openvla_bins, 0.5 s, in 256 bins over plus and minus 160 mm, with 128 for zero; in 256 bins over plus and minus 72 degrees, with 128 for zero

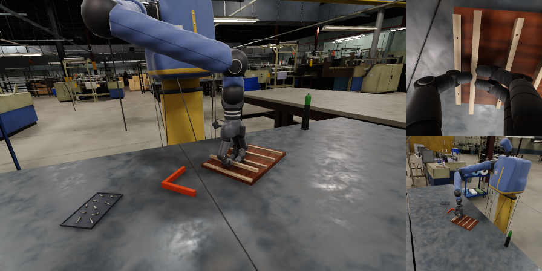R 111 106 739, 4 95 31, 67 -25 70, 4, tips 0 -15 158, 15 12 160, -15 12 160. Base. Camera 374, -6 -95 -31

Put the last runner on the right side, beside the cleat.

128 133 129 128 128 128 0 128 128 128 128 128 128 128 128 128 128 128 128
